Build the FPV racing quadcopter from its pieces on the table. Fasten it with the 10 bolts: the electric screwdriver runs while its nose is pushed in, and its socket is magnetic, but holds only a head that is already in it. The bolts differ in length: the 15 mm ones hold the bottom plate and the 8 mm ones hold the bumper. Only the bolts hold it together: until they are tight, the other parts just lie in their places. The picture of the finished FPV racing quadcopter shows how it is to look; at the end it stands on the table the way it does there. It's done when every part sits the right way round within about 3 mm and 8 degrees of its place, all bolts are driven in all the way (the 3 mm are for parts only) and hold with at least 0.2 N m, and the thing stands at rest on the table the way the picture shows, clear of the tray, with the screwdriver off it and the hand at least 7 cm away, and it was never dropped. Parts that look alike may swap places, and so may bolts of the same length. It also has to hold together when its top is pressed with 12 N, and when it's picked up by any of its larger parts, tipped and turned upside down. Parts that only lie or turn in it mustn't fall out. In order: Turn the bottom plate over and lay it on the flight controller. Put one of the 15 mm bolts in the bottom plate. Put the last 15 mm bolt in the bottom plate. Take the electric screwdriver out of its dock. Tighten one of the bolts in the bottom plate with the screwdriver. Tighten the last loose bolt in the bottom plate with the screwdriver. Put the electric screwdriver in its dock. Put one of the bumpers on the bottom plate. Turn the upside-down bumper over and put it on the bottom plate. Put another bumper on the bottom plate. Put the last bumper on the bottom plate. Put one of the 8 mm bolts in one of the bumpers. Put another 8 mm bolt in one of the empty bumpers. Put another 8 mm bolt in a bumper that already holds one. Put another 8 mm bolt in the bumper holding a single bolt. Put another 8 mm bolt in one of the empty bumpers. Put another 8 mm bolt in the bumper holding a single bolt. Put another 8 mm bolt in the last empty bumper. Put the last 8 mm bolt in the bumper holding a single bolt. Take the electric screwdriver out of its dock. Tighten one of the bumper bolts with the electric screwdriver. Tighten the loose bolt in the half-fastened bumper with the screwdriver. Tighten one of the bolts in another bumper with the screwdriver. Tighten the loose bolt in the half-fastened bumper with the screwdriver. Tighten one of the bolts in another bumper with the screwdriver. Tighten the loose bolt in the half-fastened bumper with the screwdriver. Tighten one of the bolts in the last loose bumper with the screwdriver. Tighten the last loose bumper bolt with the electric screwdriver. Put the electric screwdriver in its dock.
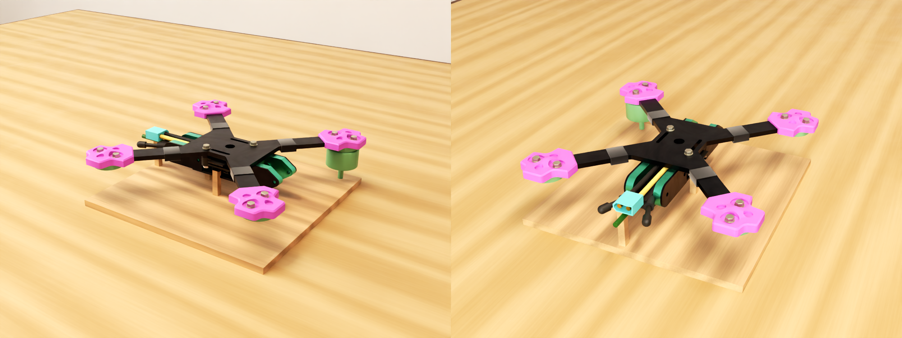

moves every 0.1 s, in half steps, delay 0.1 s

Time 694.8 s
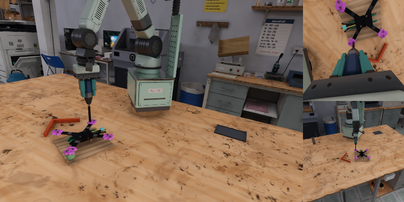C522 R434570429499600501420500440034e462444466

R500508502
hold
hold
hold
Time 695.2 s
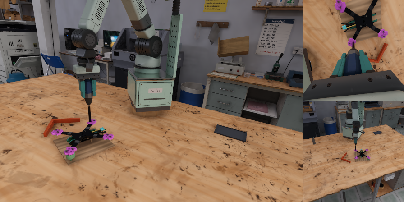C522 R434571430499600500420500440034e462444466

hold
hold
R498506500
hold
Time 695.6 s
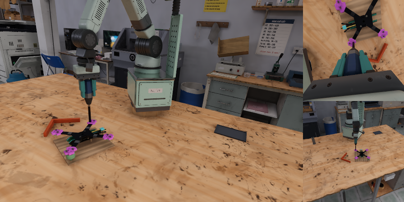C522 R434571430499600500420500440034e462444466

hold
R500506500
hold
R500506500
